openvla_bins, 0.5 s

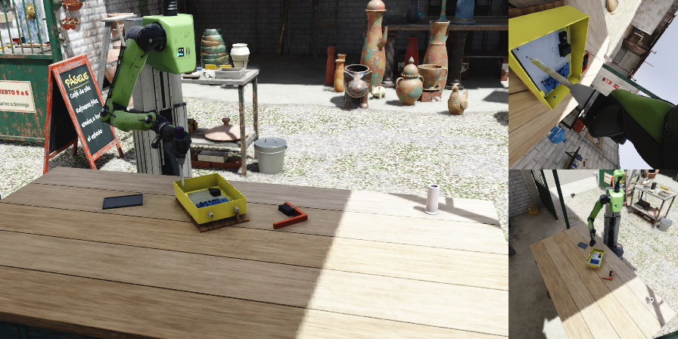R -266 -59 1829, 2 49 -87, 99 9 8, 0, tips 36 65 102, 20 35 72, 6 34 71, -9 30 67. Base. Camera 1590, -3 -93 -37

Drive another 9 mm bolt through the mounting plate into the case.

129 137 132 128 128 128 0 128 128 128 128 128 128 128 128 128 128 128 128 128 128 128
